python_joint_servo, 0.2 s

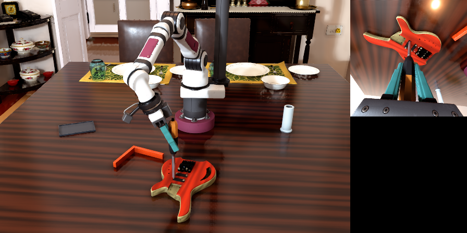R joints 19 46 73 -4 91 -154, 450 -61 913, -8 42 -90, -98 -18 0, 27. Camera 1430 4 1467, -90 -6 -42, -6 100 -1
arm.servo_j([0.334, 0.796, 1.267, -0.076, 1.583, -2.694])
arm.gripper.move(0.027)

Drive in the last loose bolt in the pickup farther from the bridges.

arm.servo_j([0.333, 0.795, 1.284, -0.065, 1.560, -2.691])
arm.gripper.move(0.017)
